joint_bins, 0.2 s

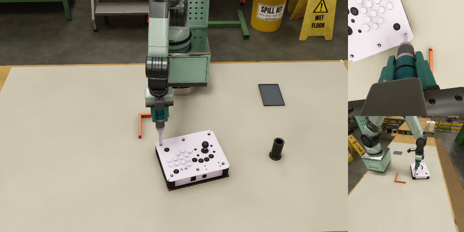R joints 9 32 3 112 -2 36 -9, 441 -86 207, -1 0 -100, 6 -100 0, 33. Camera 1419 -57 1168, -71 2 -70, 2 100 0

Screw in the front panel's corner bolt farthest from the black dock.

128 128 128 128 128 128 128 0
